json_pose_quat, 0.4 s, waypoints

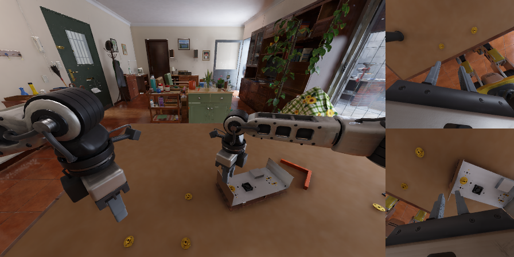R 454 -128 143, 0 -1 -100, 74 -67 0, 26. L 300 162 229, 1 -1 -100, -65 -76 0, 43. Base. Head -1 27. Camera 131 -1 500, 89 -1 -46, -1 -100 0
{"right": {"position": [0.454, -0.128, 0.143], "rotation": [0.003, 0.915, 0.404, -0.004], "gripper": 0.026}, "left": {"position": [0.300, 0.162, 0.229], "rotation": [0.003, 0.939, -0.344, 0.004], "gripper": 0.043}, "base": [0.000, 0.000, 0.000], "head": [-0.011, 0.479]}

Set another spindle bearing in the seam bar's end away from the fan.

{"right": {"position": [0.406, -0.076, 0.147], "rotation": [0.002, 0.723, 0.691, -0.004]}, "left": {"rotation": [0.003, 0.939, -0.344, 0.003]}}
